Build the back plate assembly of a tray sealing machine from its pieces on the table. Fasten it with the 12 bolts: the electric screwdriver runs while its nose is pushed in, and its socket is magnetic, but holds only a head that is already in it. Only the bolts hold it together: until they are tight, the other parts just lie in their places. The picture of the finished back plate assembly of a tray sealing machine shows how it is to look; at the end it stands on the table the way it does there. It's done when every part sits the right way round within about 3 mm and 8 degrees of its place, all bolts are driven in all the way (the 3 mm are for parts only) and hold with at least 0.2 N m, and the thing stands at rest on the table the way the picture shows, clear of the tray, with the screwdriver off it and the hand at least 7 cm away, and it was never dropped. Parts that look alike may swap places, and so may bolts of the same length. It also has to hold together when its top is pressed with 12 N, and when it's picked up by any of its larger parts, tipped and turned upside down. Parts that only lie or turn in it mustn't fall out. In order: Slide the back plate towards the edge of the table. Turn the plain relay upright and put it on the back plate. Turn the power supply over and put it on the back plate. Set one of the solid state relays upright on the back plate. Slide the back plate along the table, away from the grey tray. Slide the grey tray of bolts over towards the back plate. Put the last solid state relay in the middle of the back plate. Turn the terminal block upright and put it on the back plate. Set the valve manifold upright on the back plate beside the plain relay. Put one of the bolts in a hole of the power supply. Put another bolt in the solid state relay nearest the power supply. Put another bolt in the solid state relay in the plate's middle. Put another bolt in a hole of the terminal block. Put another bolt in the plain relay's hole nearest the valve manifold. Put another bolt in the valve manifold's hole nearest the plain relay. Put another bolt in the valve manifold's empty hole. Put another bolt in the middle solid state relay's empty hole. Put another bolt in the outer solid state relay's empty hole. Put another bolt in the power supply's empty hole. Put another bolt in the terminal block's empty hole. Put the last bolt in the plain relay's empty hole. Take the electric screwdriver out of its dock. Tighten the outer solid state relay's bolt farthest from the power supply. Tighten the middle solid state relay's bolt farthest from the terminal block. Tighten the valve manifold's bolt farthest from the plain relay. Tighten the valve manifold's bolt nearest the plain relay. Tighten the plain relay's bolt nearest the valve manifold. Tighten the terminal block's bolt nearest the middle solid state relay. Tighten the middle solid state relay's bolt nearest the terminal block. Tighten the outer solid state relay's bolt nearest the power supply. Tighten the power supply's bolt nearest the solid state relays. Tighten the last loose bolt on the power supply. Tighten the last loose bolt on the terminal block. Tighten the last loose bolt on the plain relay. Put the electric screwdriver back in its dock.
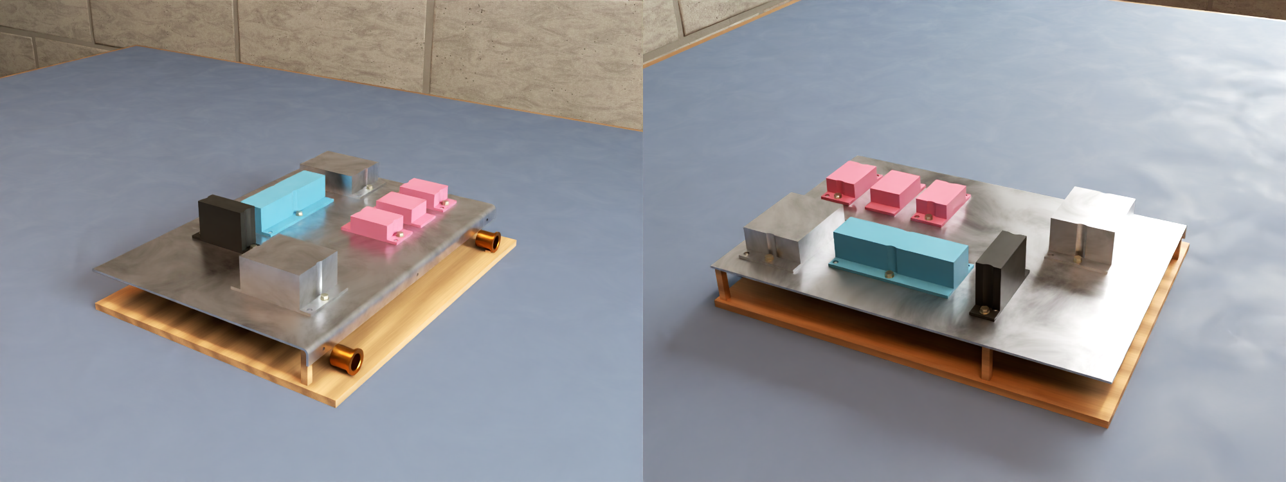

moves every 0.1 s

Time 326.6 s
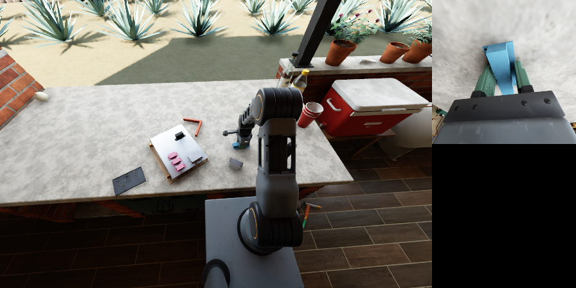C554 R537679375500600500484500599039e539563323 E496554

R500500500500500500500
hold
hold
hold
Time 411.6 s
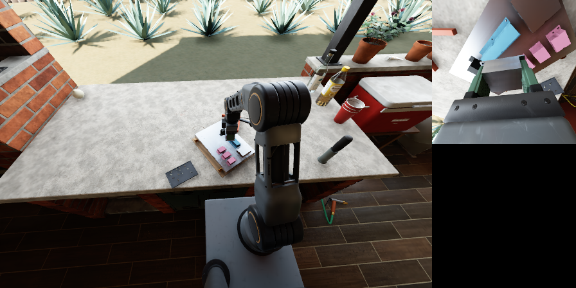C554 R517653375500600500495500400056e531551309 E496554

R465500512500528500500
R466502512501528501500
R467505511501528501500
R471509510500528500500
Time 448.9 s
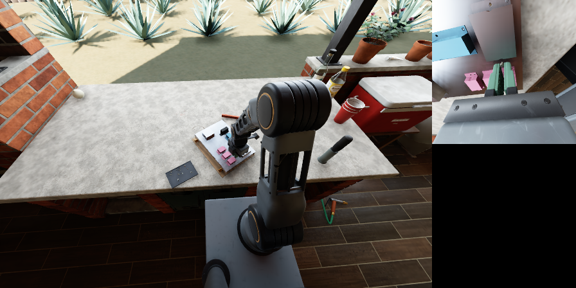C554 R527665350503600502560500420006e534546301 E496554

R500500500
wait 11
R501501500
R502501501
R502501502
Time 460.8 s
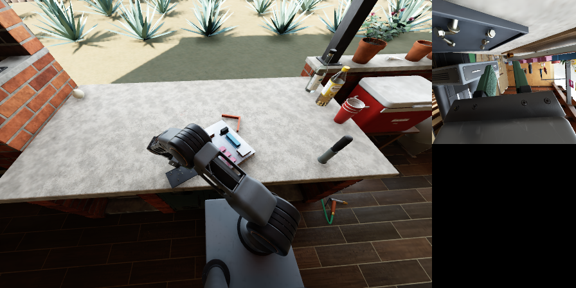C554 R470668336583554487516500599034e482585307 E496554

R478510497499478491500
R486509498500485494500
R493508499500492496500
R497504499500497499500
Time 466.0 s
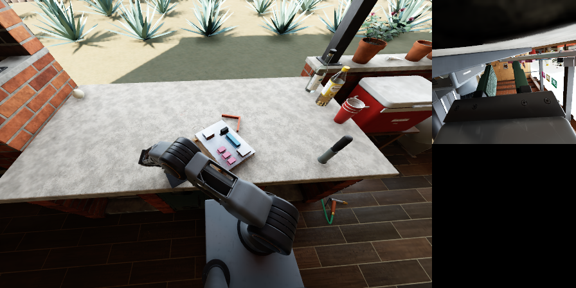C554 R464672335588547504496500600034e475593301 E496554

hold
R500502500500501500500
R501503500500502500500
R501503500500502500500
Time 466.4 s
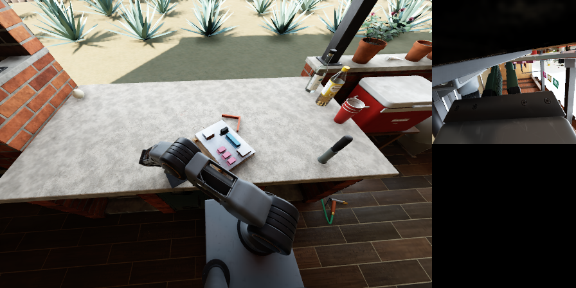C554 R464673335588547502498500600012e475594302 E496554

R500503500
R500504500
R500504500
R500503500
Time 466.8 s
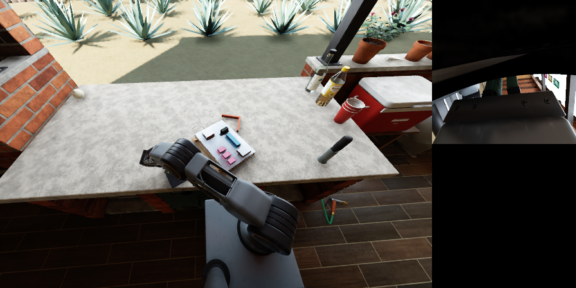C554 R464674335588547501498500600012e475595302 E496554

R500503500
R500503500
R500502500
R500502500
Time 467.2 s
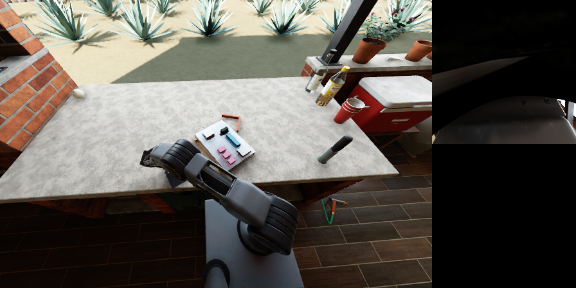C554 R464676335588547502498500600012e474596302 E496554

hold
R500500500
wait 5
R501500500500500500488
hold
R500500501
hold
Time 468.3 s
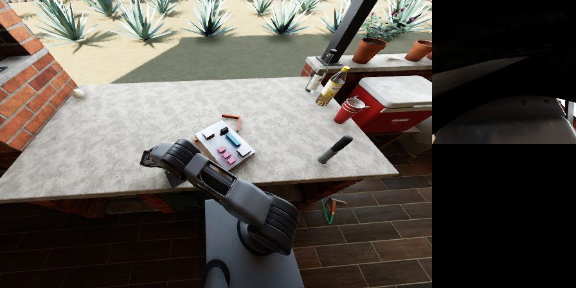C554 R464676335588547502498500600007e474596302 E496554

hold
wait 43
R501498500
R501494500500500501500
R502486501500500502500
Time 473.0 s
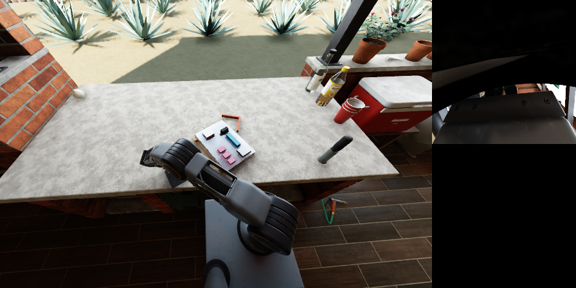C554 R464675335588547502498500600006e475595302 E496554

R504478501500499503500
R506468503500497505500
R508461505499496507500
R514463508499494510500
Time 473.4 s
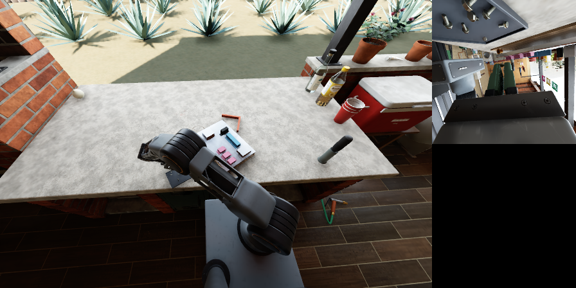C554 R467661337584554505494500600006e480581300 E496554

R520471511499493513500
R528481515498491516500
R535490520497489519500
R539496522496488521500
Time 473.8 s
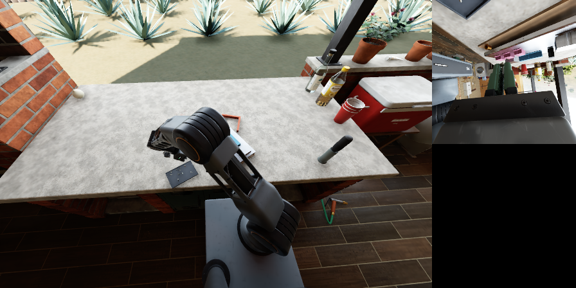C554 R478653344568573513481501598006e495561298 E496554

R541500523494488522500
R541502524493488522500
R541502524493487522500
R540503524492487521500
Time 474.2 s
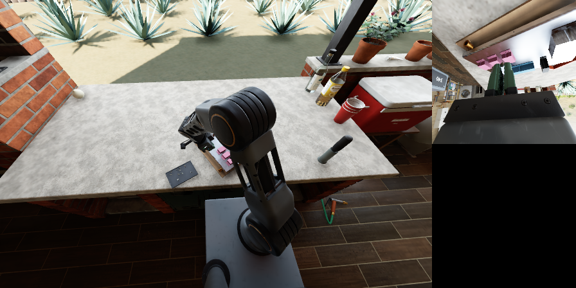C554 R496653354537592514462501593006e514549298 E496554

R539504524491488520500
R535510522490488518500
R530517518491489516500
R522523514492491513500
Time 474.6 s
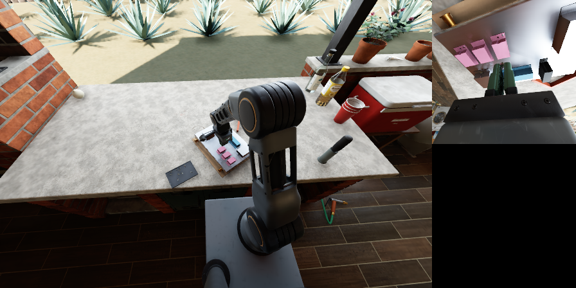C554 R511658363508600504447501585006e526549304 E496554

R514526509494493510500
R508521505496495507500
R504513502498497503500
R501506501
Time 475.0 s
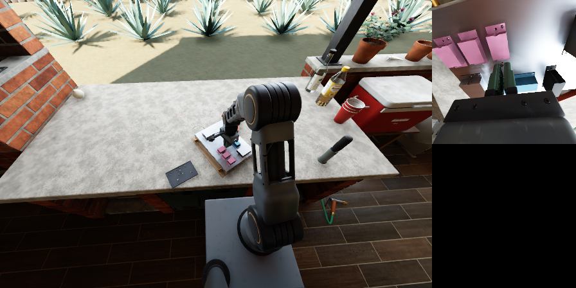C554 R516667366497600497441501580006e529554312 E496554

R500502500
hold
hold
R500500500
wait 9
R499501500
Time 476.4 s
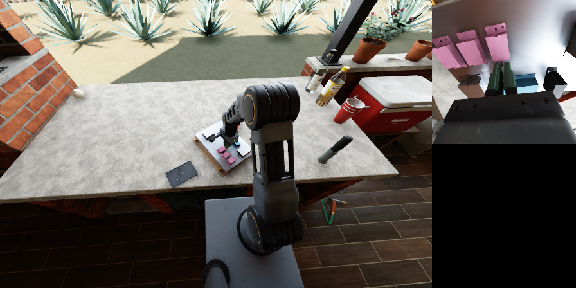C554 R516667366498600497440501580006e529554312 E496554

R498502499
R498503499
R499504500
R500504500
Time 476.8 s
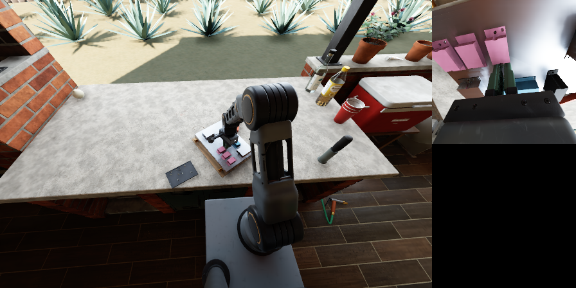C554 R515669366498600497440501580006e529555313 E496554

R500503500
R500502500
R500502500
R500500500
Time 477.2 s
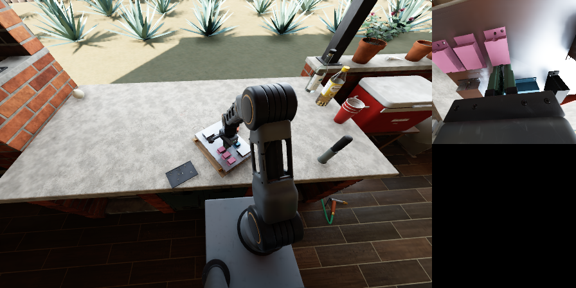C554 R515670366498600497440501580006e529556314 E496554

hold
hold
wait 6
R500501500
hold
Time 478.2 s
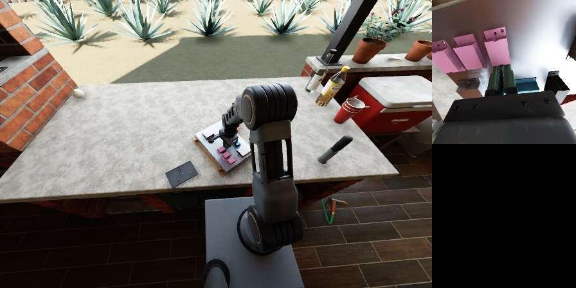C554 R515670366498600497440501580006e529556314 E496554

R500502500
hold
R500501500
R500501500
R501502500
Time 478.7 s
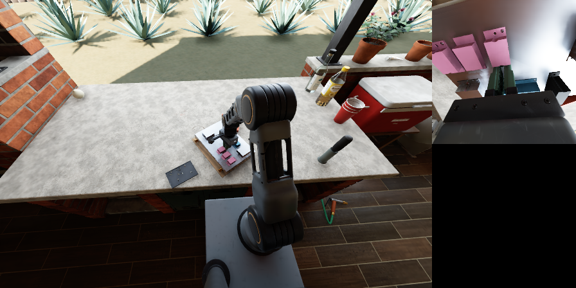C554 R515670366498600497440501580006e528556314 E496554

hold
R500501500
R500501501
hold
R499502501
R499501500
hold
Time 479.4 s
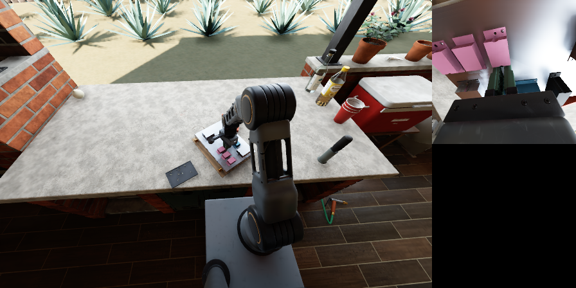C554 R515671366498600497440501580006e528556314 E496554

R500501499
hold
R501501500
hold
R501502501
R500501501
R499501501500500500500
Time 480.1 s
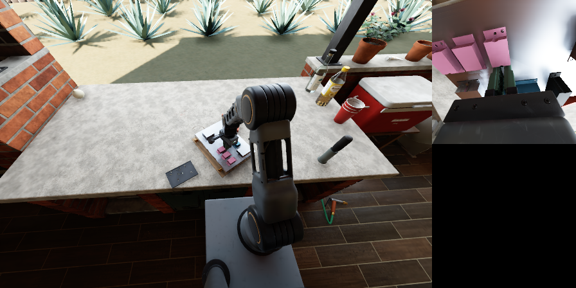C554 R515671366497600497440501580006e529556314 E496554

hold
R499501500
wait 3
R499501500
hold
hold
R499501500500500500515
R499501500500500500507
hold
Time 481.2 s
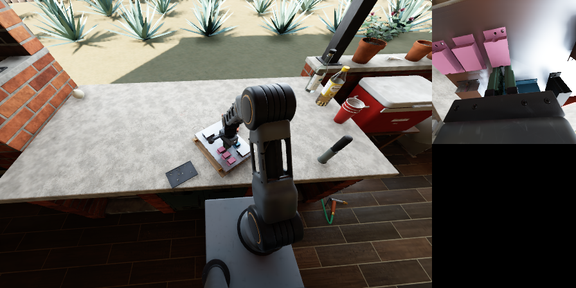C554 R515671366498600497440501580011e528556314 E496554

R499501500
hold
R499500500502500497500
R499499500504500495500
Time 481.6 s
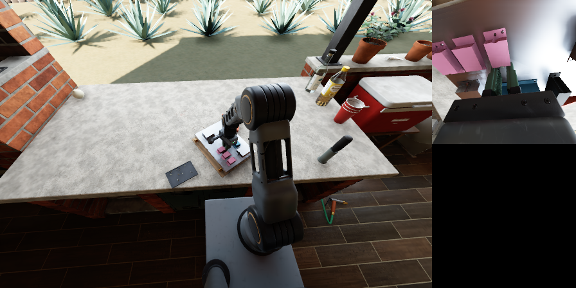C554 R515671366499600498440501580013e528556314 E496554

R499497500506500494500
R500497500505500494500
R500498500503500496500
hold
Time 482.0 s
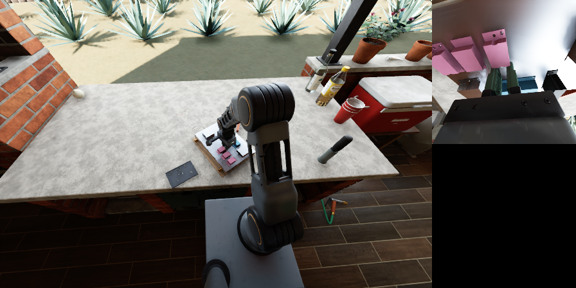C554 R515670366507600505440500580013e526555312 E496554

hold
R500500500500500500487
hold
hold
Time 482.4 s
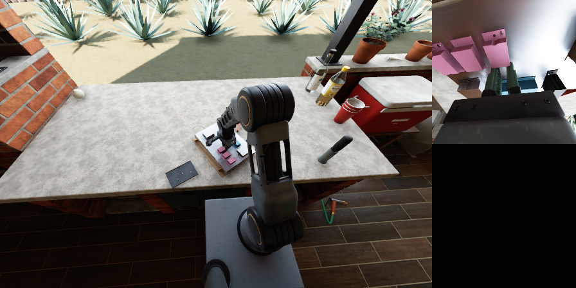C554 R515670366507600505440500580013e526555312 E496554

hold
hold
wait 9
R499499500
R499497500
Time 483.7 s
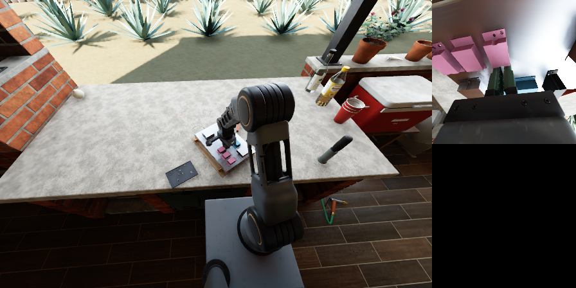C554 R515670366507600505440500580006e526555312 E496554

R499495500
R499494500
hold
R500495499
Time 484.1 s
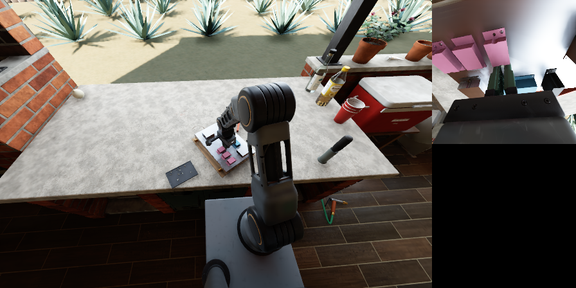C554 R515668366507600505440500580006e526554311 E496554

hold
R500500500
hold
hold
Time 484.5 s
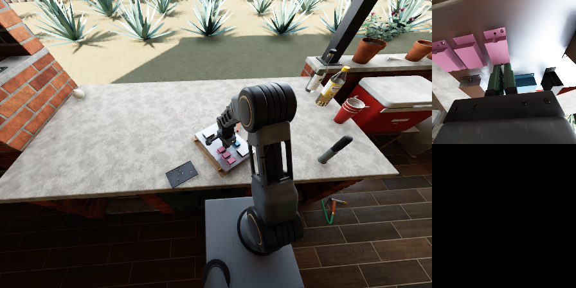C554 R515668366507600505440500580006e526554311 E496554

hold
hold
hold
R500499500
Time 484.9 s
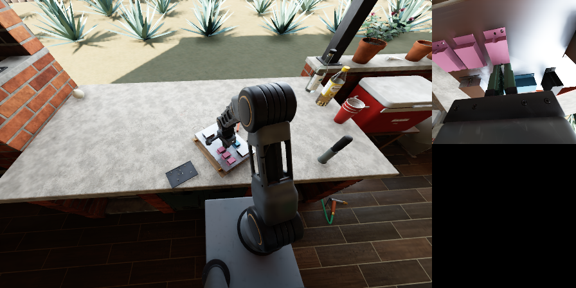C554 R515668366507600505440500580006e526554311 E496554

R500497500
R501493499
R502489498
R504486495
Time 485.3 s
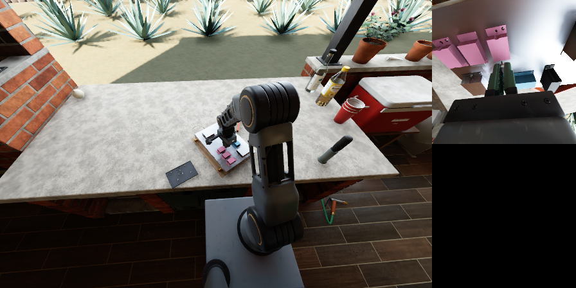C554 R515665365507600505440500580006e527552309 E496554

R510487488
R516491480
R521498473
R523505471
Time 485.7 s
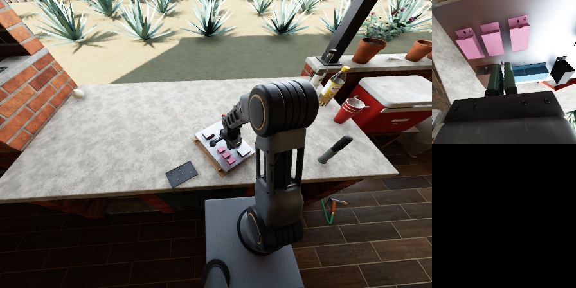C554 R520661359507600505440500580006e531547302 E496554

R520509475
R514510481
R507508488
R502505495
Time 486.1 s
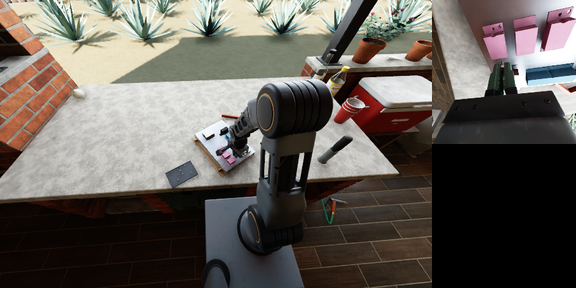C554 R528665349507600505440500580006e533545299 E496554

R501503498
R500501500
R500500500500501501500
hold
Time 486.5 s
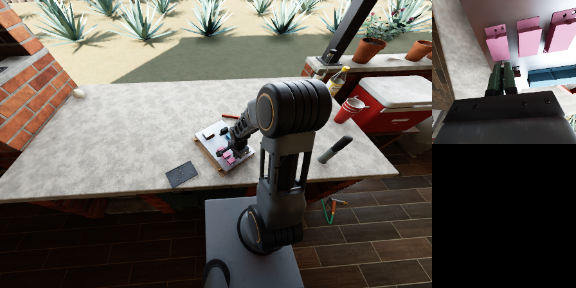C554 R528666348507600505441500581006e533546300 E496554

R500500500500500500500
hold
hold
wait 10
R499502500
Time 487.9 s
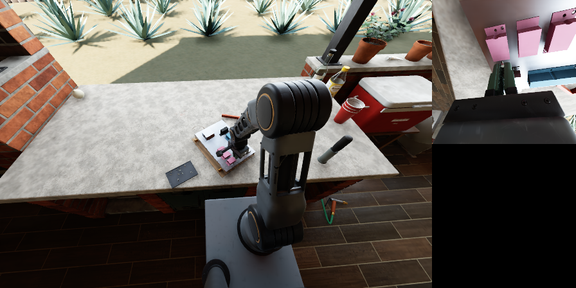C554 R528666348507600505441500581006e533546300 E496554

R499504499
R499505499
R500505500
R500503500
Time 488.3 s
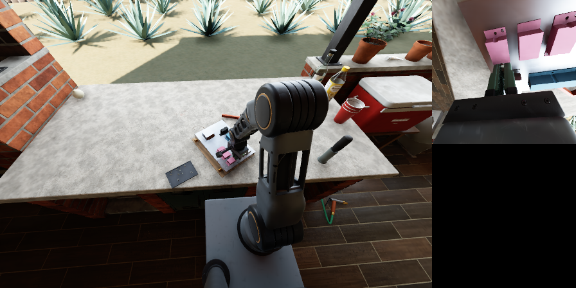C554 R528668348507600505441500580006e533547301 E496554

R500498500
hold
hold
hold
